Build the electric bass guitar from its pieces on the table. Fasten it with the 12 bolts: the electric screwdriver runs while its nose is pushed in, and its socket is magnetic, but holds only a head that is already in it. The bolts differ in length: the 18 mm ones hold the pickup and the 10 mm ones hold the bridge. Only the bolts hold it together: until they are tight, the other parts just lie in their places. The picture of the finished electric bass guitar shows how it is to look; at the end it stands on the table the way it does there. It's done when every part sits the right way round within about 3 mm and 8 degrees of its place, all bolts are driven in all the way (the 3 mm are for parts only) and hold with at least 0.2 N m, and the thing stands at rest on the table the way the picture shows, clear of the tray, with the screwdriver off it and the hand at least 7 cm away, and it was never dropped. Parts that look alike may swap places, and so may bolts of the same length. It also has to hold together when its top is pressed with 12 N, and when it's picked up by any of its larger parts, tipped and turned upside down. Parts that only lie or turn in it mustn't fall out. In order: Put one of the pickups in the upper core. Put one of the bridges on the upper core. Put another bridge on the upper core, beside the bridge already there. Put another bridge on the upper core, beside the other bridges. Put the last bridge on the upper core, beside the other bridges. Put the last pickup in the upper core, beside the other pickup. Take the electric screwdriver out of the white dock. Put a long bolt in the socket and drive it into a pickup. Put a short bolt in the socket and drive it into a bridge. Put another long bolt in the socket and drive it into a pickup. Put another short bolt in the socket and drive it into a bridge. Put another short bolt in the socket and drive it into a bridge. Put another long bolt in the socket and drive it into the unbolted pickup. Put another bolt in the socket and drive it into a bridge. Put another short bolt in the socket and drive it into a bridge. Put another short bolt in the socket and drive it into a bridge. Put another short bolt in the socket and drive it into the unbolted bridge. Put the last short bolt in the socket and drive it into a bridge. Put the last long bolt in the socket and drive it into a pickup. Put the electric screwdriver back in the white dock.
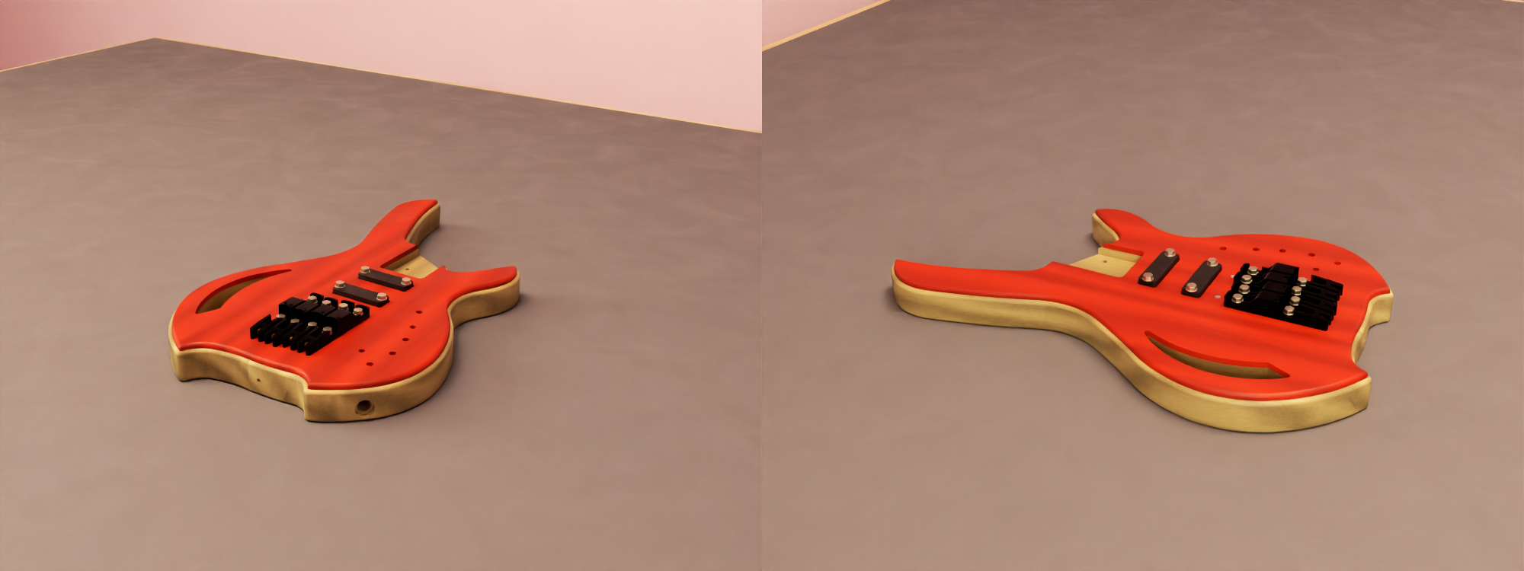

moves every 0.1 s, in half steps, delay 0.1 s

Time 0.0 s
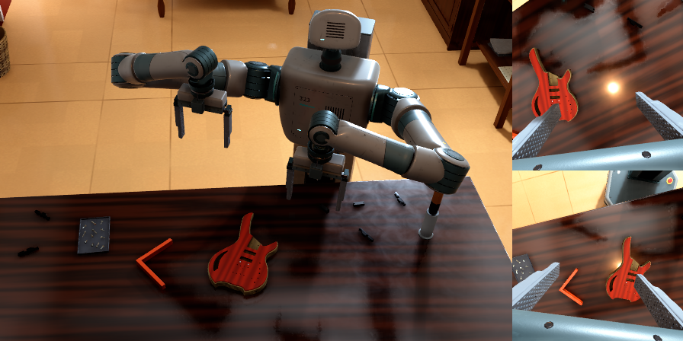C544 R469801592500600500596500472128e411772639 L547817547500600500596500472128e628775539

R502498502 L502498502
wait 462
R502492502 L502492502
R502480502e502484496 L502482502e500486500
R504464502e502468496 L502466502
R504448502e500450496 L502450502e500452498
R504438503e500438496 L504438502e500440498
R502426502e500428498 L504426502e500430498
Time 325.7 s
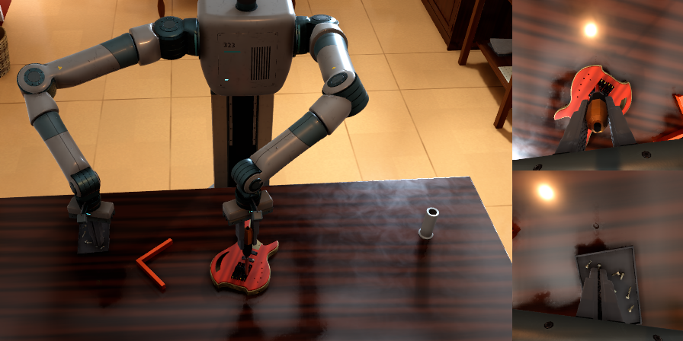C544 R384888566500600500402500518002e344779629 L501847533500600499409500458027e565747582

hold
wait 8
R506486500498496500500 L501500502
R516464496495492497500 L501504502
R540448489490484491500 L501508502
R574444483486478488500 L501510502
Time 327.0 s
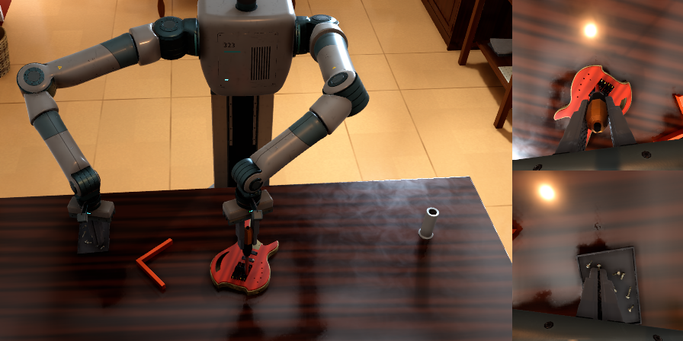C544 R386885566501600499401502515002e343777631 L501847533500600499409500458027e565747582

R605452477483472485500 L501510502
R623464471481470485500
R629476468479468484500e523504458
R633486469479468484500
R637488470477466486500 L501506502
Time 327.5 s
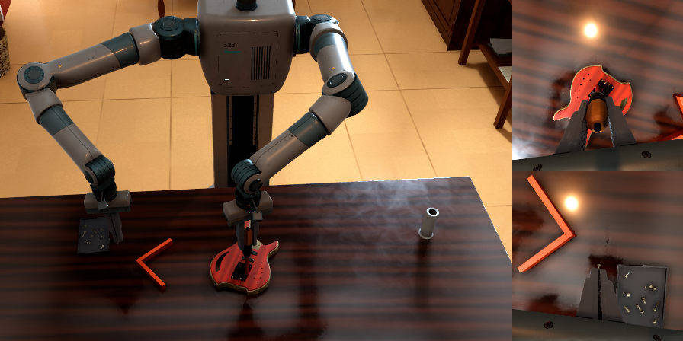C544 R408877560512598487401512494002e346777625 L501847533500600500409500458027e564748581

R637488470475468485500 L501506502
R637488470474468487500
R637490470474468487500e543522443
R638490468474468489500 L501508502
R636490468471470491500
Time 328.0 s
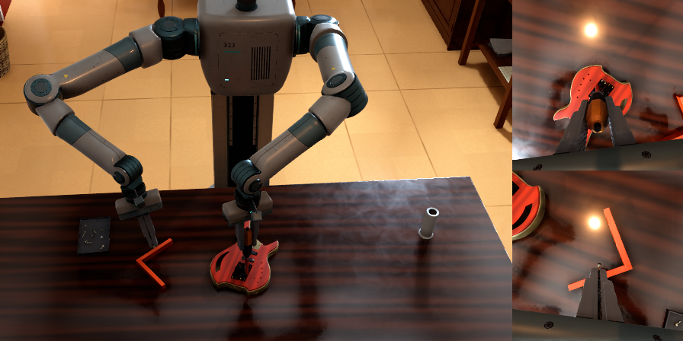C544 R436876554526593475407517468002e354782614 L501848533500600500409500458027e564748581

R635492470471470491500e556532442
R633492469469472490500
R633490469469472492500
R631492469468472494500e565542446 L503508503
R632494467468472494500
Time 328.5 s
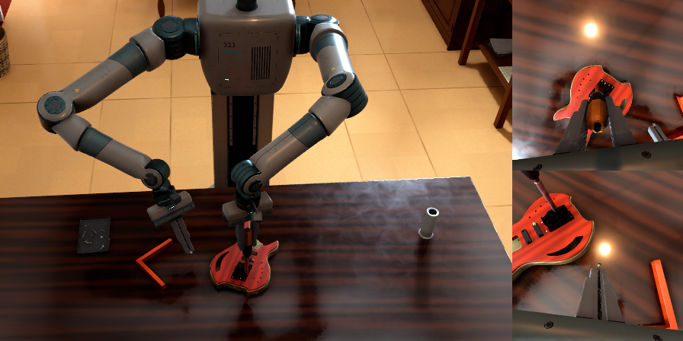C544 R464874547537585463417513446002e366790602 L501848533500600500409500458027e564748581

R631498469468474494500e574548450
R618508472470476495500 L501506502
R596522479472480497500
R564530485478486499500 L500508502
R532530494
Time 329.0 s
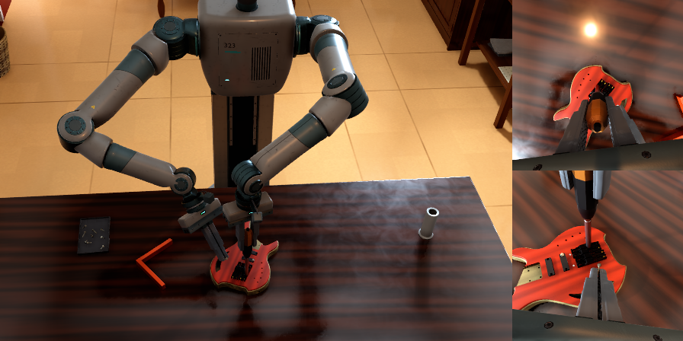C544 R488876541547575454428502430002e380800595 L501848533500600500409500458027e564749581

R511524499
R502516500
R501512502
R502506500
R502504500
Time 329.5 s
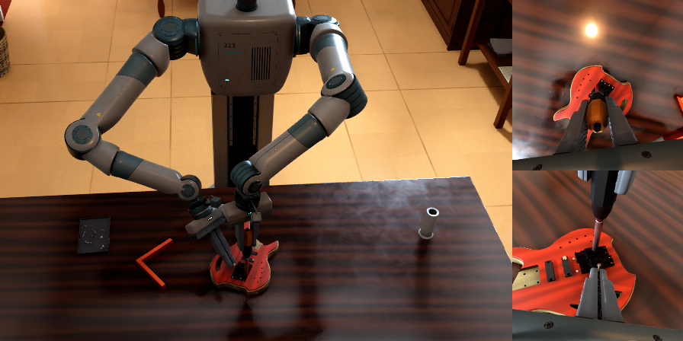C544 R491881540548573452430500429002e381804595 L501848533501600500409500458027e564749581

Re503492495
L501506502
hold
hold
hold
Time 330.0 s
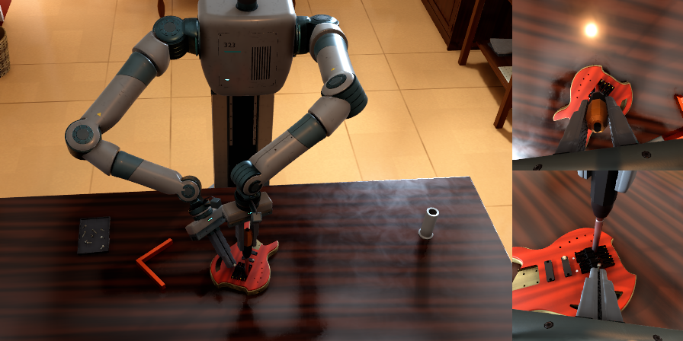C544 R491881540549573452430500429002e381803595 L501848533500600500409500458027e564749581

hold
hold
hold
hold
L501502502
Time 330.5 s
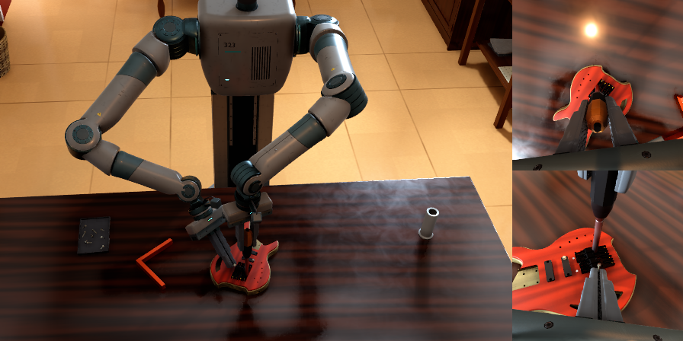C544 R491881540549573452430500429002e381803595 L501848533500600500410500457027e564749581

L501496502
L501494502
hold
hold
hold
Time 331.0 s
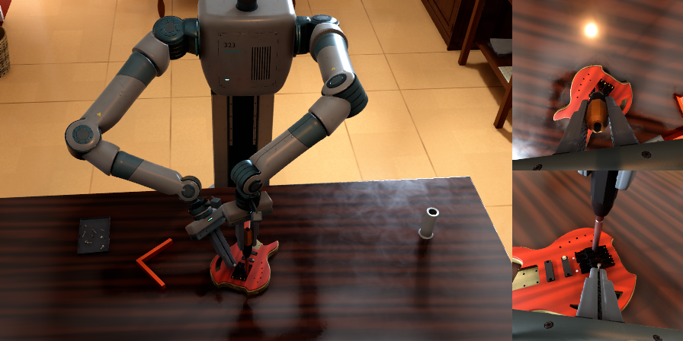C544 R491881540549573452430500429002e381803595 L501848533500600500409500458027e564748581

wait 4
L501498502
L501482502501500502500
L499460504501500504500
L494442507504500516500
L486438513507500529500
R497486505500498502500 L482448522511500540500
R489468512498496501500 L475454527511500546500
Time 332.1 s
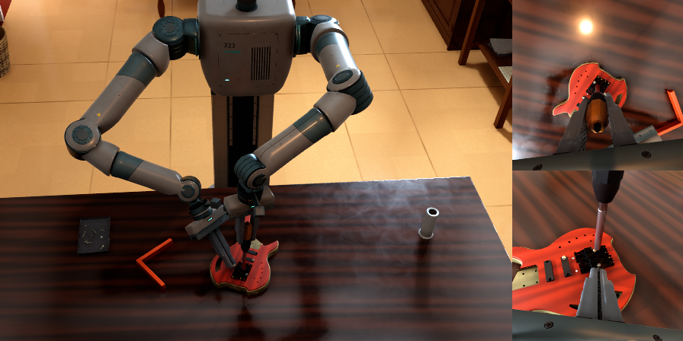C544 R491881540548573452430500429002e381803595 L499840534490600502410492458027e572746583

R468454519493490502500 L471460534513500548500
R445450532489484503500 L467462541513500548500
R420454538484478506500e420452548 L462468544513500547500
R409458541482476508500 L460472546513500547500
R407466541480476507500 L462482538512500542500
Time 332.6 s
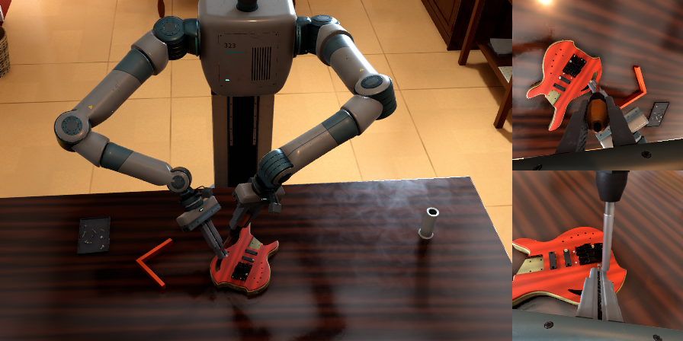C544 R481872545551571451437492423002e368795603 L493832541458590511417466456027e589754585

R412470540482478506500e418476583 L468492529509500537500
R425476537484482506500e430490582 L474502520506500526500
R436482532486484505500 L480508514
R458488520 L488510507
L493508504
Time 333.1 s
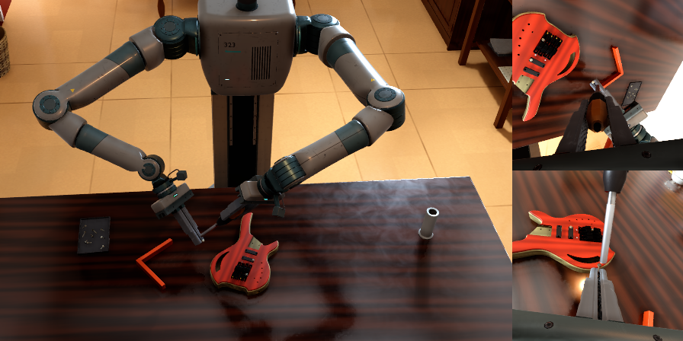C544 R464867552555567451449480416002e353791618 L486832546441579515425452454027e594763586

R495496505 L497504503
L500502502
hold
hold
hold
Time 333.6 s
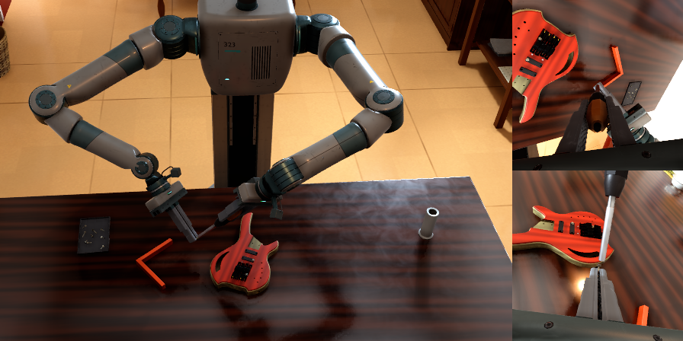C544 R462867553555567451450479416002e352790619 L485833546441579515425452454027e593763585

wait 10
L503496503502500500500
hold
hold
L501498502
L501502504
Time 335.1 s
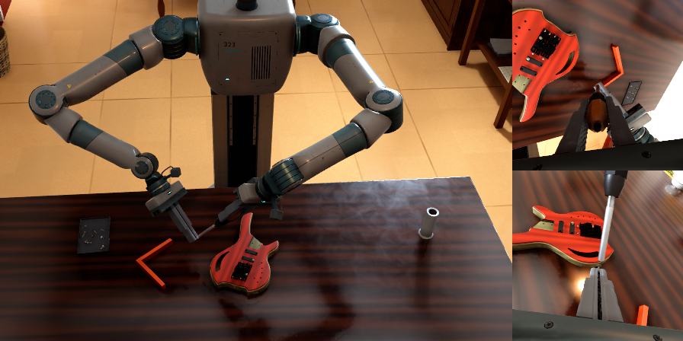C544 R462867553555567451450479416002e352790619 L486833546441579516425453454027e593764585

L500504506
L500506508
L499504506
L499502504
L499500504
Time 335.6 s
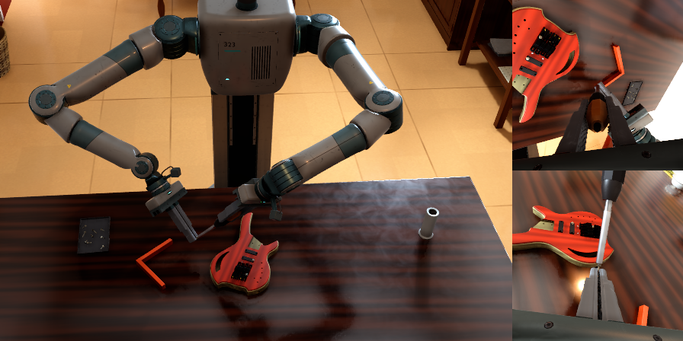C544 R462867553555567451450479416002e352790619 L485835546441579516425453454027e593764585

hold
L501498504
hold
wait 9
L501498502493510502500
L500500502484522504500
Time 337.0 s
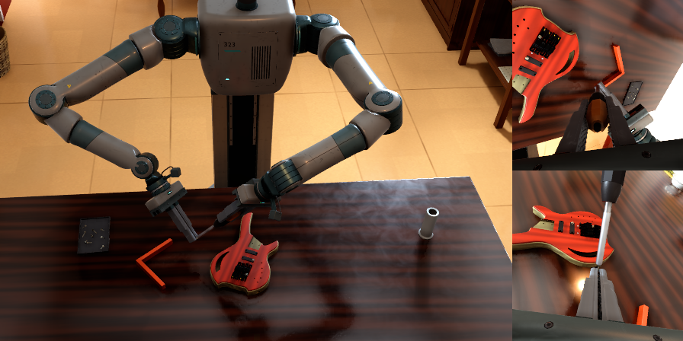C544 R462867553555567451450479416002e352790619 L485835546441579516425452455027e593764585

L500500502471538507500
L500498502462552511500
L500498502455560514500
L501498502453564513500
L501498504453564515500
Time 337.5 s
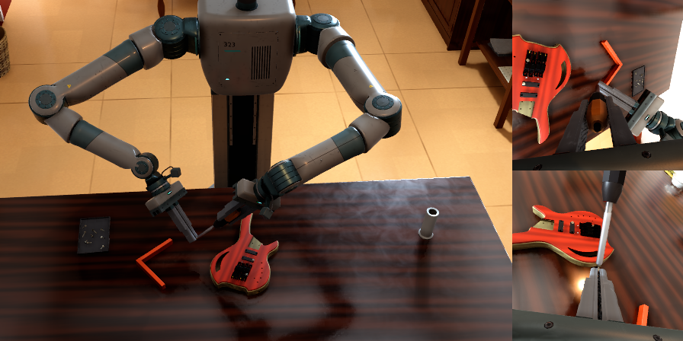C544 R462867553555567451450479416002e352790619 L485835546441579516420441497027e593769585

L501498504453564513500
L501498504453564513500
L501498504452564513500
L501498504451564515500
L501498504453562515500
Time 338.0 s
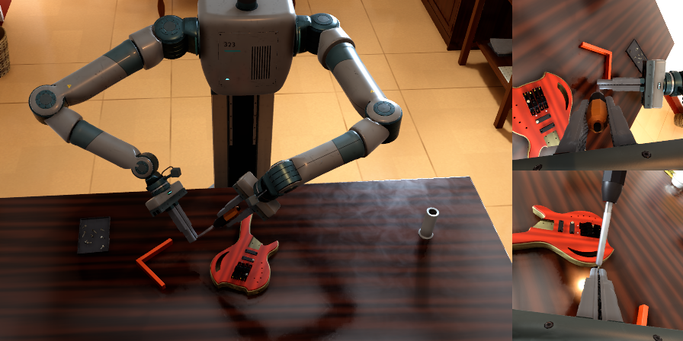C544 R462867553555567451450479416001e352790619 L485835547441580516437443553027e594774586

L501498502471542509500
L500498502491516504500
L500500502504496499500
L499500504509488498500
hold
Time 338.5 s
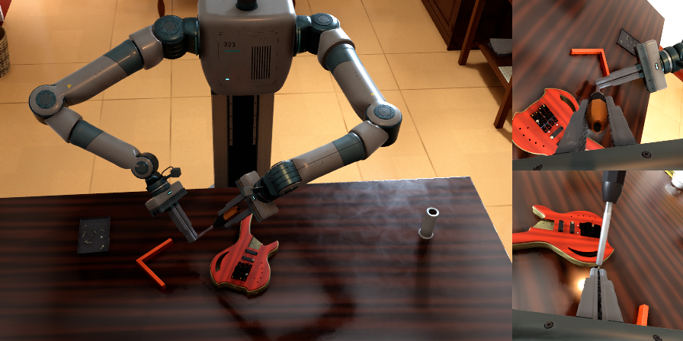C544 R462867553555567451450480416002e352790619 L484835547441579516447447567027e594776586

hold
hold
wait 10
L501496502
L504494501
L504496501
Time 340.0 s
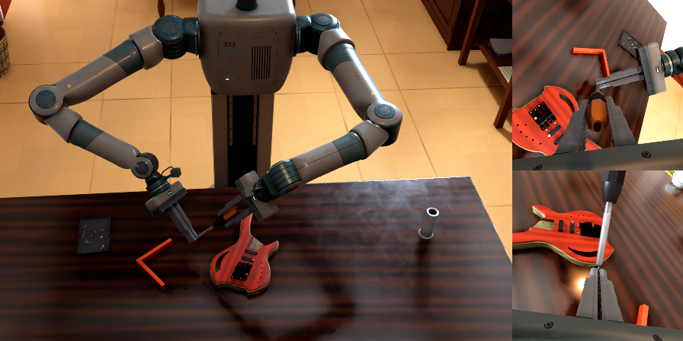C544 R462867553555567451450479416002e352790619 L485835547441579516446446565027e594776586

L501498502502498499500
L500500502511486499500
L499498504520474495500
L499498504531456491500e495482497
L499496504540446489500
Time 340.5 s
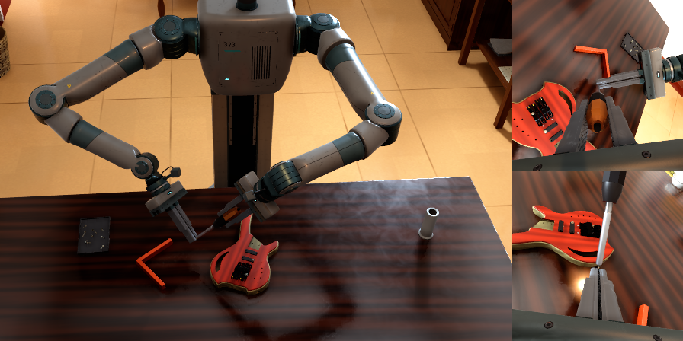C544 R462867553555567451450479416002e352790619 L484835546441579517437442552027e593774586

L501496504544438488500
L501498502547436487500
L501498502547436487500
L501498502548436487500
L501498502548436487500
